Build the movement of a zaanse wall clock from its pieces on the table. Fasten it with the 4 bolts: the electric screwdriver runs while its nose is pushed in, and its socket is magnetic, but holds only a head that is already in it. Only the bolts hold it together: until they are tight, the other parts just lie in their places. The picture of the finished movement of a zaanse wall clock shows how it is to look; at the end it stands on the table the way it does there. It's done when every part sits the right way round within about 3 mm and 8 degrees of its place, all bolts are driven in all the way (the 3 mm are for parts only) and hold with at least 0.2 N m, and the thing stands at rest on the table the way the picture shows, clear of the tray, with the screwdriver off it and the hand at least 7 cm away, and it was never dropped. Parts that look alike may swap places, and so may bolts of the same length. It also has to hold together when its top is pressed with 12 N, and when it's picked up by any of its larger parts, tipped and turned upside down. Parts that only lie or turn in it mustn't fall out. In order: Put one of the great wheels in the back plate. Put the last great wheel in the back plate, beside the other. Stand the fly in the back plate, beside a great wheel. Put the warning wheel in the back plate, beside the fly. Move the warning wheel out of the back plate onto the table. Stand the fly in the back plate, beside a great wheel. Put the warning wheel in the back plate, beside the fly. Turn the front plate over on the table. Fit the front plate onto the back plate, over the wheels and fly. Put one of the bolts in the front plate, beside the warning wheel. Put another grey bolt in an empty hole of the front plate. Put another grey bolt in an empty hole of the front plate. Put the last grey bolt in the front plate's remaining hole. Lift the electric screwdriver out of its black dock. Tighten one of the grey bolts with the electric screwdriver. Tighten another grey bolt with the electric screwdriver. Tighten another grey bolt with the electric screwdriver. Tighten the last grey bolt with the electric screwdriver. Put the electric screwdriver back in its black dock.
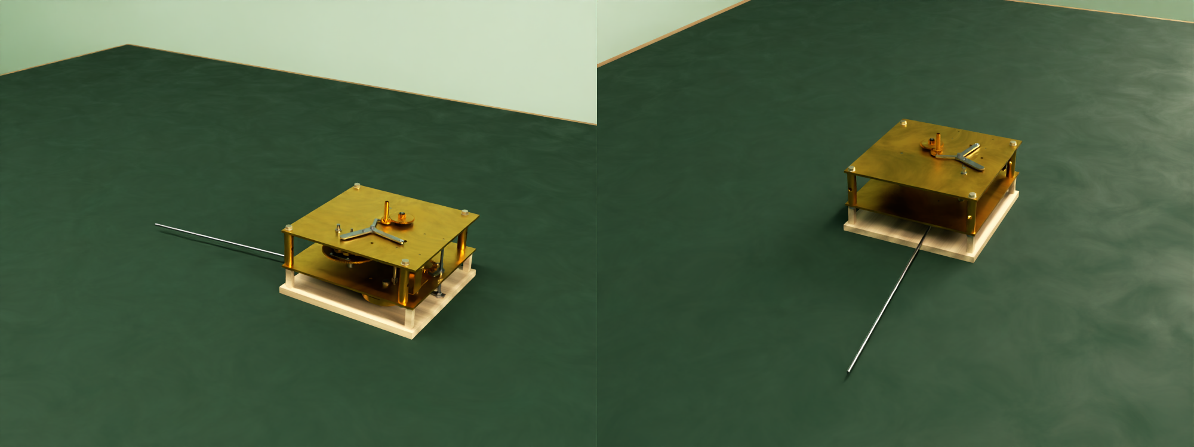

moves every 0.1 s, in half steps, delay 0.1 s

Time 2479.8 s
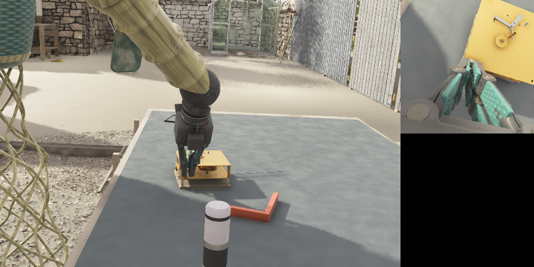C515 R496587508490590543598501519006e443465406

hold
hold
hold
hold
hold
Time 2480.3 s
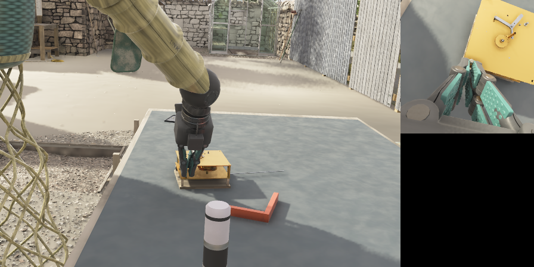C515 R496587508490590543598501519006e443465406

hold
hold
R500500500500500500514
R500500500500500500506
hold
hold
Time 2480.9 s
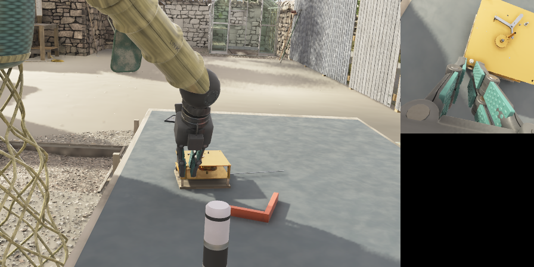C515 R496587508490590543598501519022e443465405

hold
hold
hold
hold
hold
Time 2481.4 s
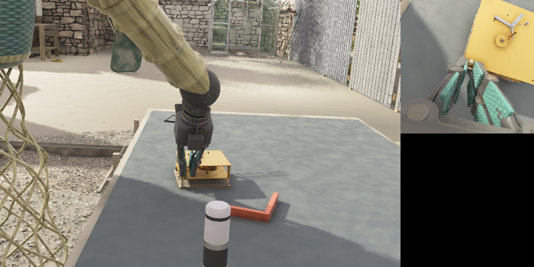C515 R496587508490590543598501519012e443465406

hold
hold
hold
hold
hold
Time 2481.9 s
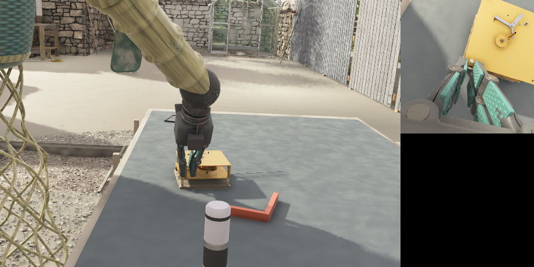C515 R496587508490590543598501519012e443465406

hold
hold
hold
R500498500
R500496500
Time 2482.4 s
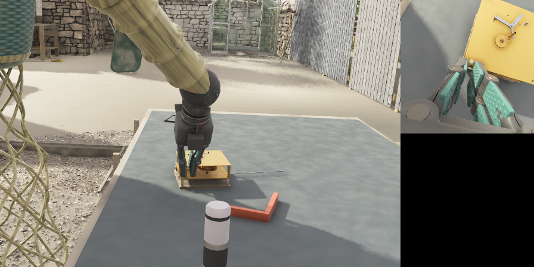C515 R496587508490590543598501519012e443465406

R500490500
R500484498
R500478500
R498476502e494488493
R498476502
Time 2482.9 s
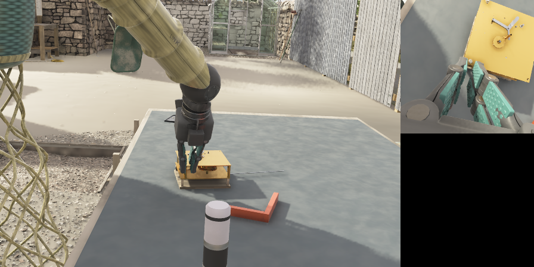C515 R496584507491590543598501519012e442462405

R500480502
R500490502
R500496502
hold
hold
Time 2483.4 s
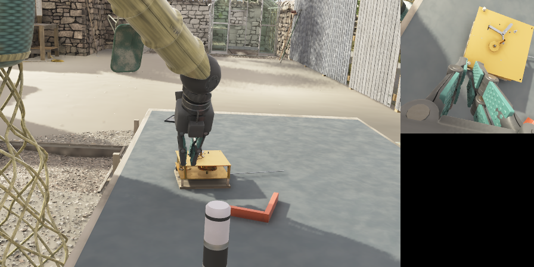C515 R496580508490590543598501519012e442460404

hold
hold
hold
hold
hold
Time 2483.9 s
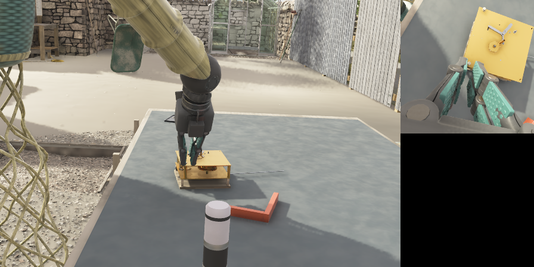C515 R496580508490590543598501519012e442460404

hold
hold
hold
hold
hold
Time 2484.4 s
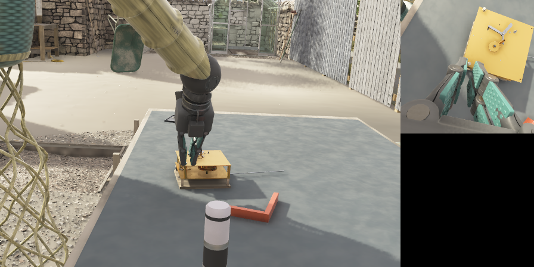C515 R496580508490590543598501519012e442460404

hold
hold
hold
hold
hold
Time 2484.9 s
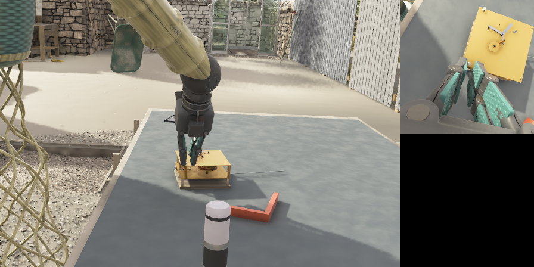C515 R496580508490590543598501519012e442460404

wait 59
R500494500
R500484500
R498474500e494488493
R498470500
R500472500
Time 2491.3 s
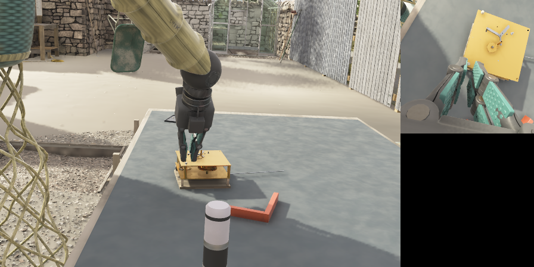C515 R496577508491590542598501519012e441458403

R500476502
R500484502
hold
hold
hold
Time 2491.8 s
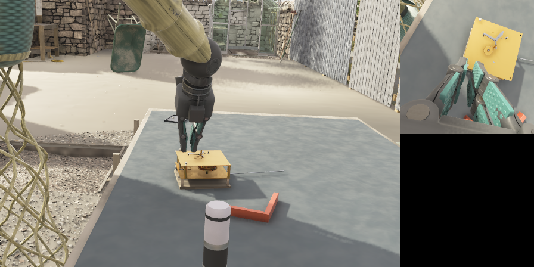C515 R496572508491590542598501519012e440455402

hold
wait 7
R500500502 B500500503
R502500510 B500500510
R505500525500496500500e514506515 B500500521
R511500543500492500500 B500500533
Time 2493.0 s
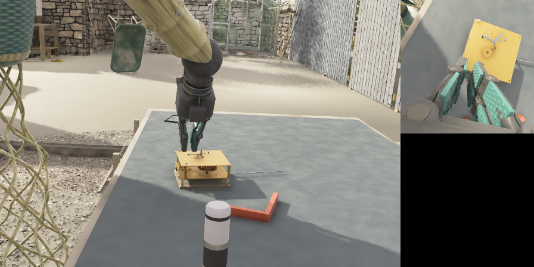C515 R496572510490590543598501521012e443455404

R512500553498490500500e530508539 B500500544
R508500553498490500500 B500500553
R502500550500492500500 B500500560
R499502544500494500500 B500500567
R499498538500494498500e515506530 B500500572
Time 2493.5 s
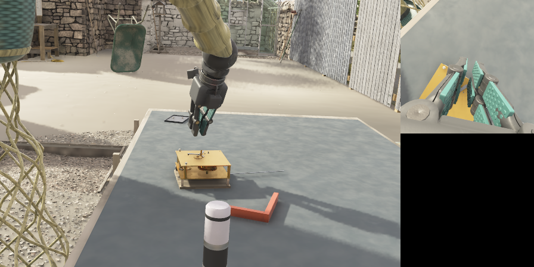C515 R501572551479590538589502545012e472457435

R497498532500494498500 B500500575
R496498522500496500500 B500500577
R496496514500498500500 B500500577
B500500575
R501500496 B500500570
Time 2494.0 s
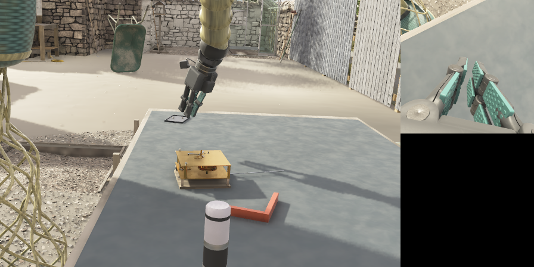C515 R491572604468590529570502572012e500458484

R506500487500502500500 B500500565
R510498480500504500500 B500500558
R512498473500506500500e501498470 B500500549
R517500466500508500500 B500500539
R524500461500508500500 B500500529
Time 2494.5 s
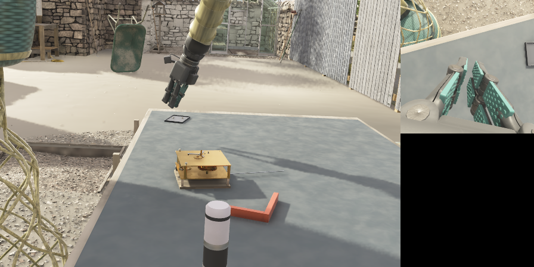C515 R476572634462590522553502585012e511457519

R525500457500508500500e505496452 B500500518
R527498456502510501500
R525498457502510501500
R521496466500506500500
R511502479498504499500
